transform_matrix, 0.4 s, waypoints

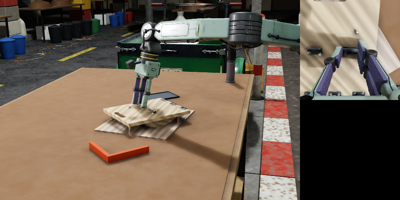R 814 148 65, 16 17 -97, 73 -68 0, 31. Base. Camera 386 1511 483, 27 -92 -28, -96 -27 -2
matrix: 0.662 0.733 0.159 0.814 0.713 -0.680 0.169 0.148 0.232 0.001 -0.973 0.065; gripper: 0.031
base: 0.000 0.000 0.000

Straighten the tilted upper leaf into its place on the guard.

matrix: 0.664 0.732 0.154 0.813 0.711 -0.682 0.173 0.148 0.232 -0.005 -0.973 0.063; gripper: 0.024
